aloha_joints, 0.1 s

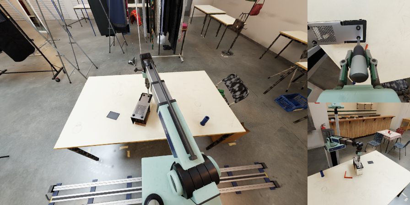R joints -13 100 121 120 -1 -101 123, 719 155 1084, 1 -2 -100, 94 -34 1, 34. Torso joints 694. Base. Camera 30 163 1678, 62 -5 -78, -9 -100 0
[-0.233, 1.753, 0.121, 0.120, -0.015, -1.759, 2.144, 0.35, 0.694, 0.000, 0.000, 0.000]

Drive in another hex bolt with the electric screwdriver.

[-0.232, 1.748, 0.121, 0.120, -0.011, -1.754, 2.143, 0.00, 0.694, 0.000, 0.000, 0.000]
